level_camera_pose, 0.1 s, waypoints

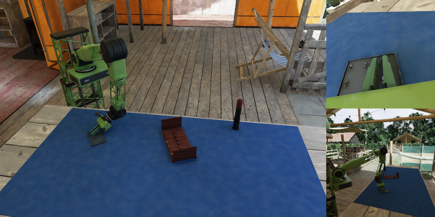R -521 1080 1318, -75 49 -44, -50 1 87, 12. Base. Camera 1097, -2 56 83, 100 3 0
R370770580425549456450501587012 B500500500

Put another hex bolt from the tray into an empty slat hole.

R370772579
